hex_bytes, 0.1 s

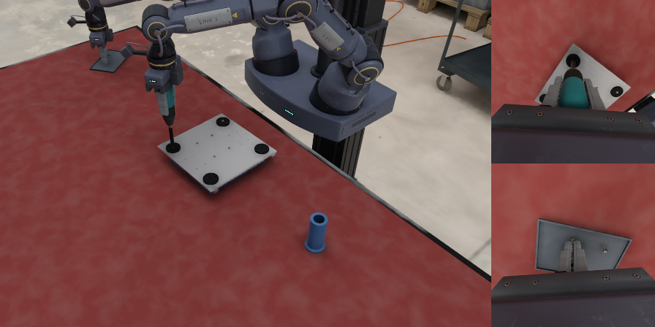R -512 857 1521, 0 100 0, -6 0 100, 2. L -196 686 984, 0 100 0, 30 0 95, 35. Base. Camera 872, 0 67 74, 100 0 0

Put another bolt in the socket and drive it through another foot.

800800800800800800FFF7FE801809800800800FD7800800800
